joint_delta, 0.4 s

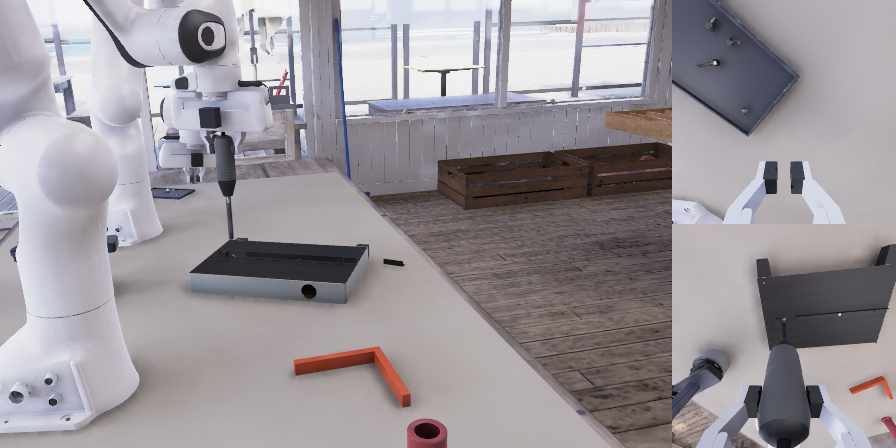R joints 31 -15 27 144 9 50 -6, 294 15 265, 0 0 -100, 85 -53 0, 38. L joints -14 11 -43 163 8 11 -144, 216 668 60, -11 2 -99, 98 17 -11, 11. Camera 260 -1189 486, 19 93 -31, 98 -21 -4

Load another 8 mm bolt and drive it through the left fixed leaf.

R500499500499500502500462 L150513758485687457111500
